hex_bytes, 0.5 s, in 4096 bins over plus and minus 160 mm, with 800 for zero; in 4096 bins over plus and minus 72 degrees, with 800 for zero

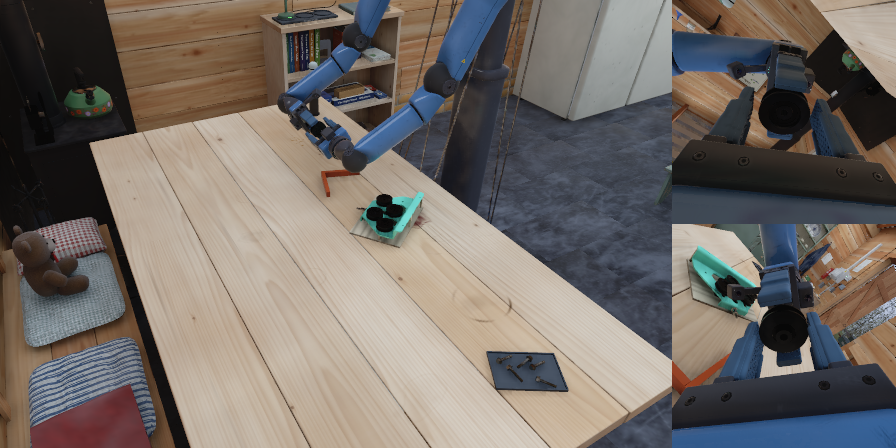R -55 711 1468, 48 0 -88, -44 -87 -24, 49. L -50 711 1462, -49 0 87, -76 50 -42, 64. Base. Camera 891, 0 60 80, 100 -1 0

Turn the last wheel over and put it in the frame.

8008008008008008009247FB803805800800800942800800800
